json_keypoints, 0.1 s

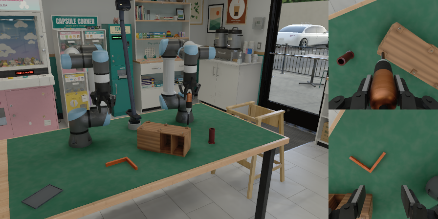R 430 -356 330, 0 0 -100, -76 -64 0, 55. L 485 143 342, 0 -1 -100, -34 -94 1, 34. Camera 1676 -737 758, -81 48 -32, 51 86 0
{"right": {"points": [429.6, -356.0, 450.3, 458.3, -331.9, 330.3, 401.1, -380.2, 330.3]}, "left": {"points": [485.3, 143.9, 461.9, 476.2, 117.9, 342.0, 494.4, 168.4, 341.7]}}

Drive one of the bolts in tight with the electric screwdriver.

{"right": {"points": [429.6, -356.0, 450.4, 458.4, -331.9, 330.4, 401.1, -380.2, 330.4]}, "left": {"points": [481.1, 144.5, 459.8, 477.9, 134.4, 339.8, 484.8, 153.4, 339.7]}}
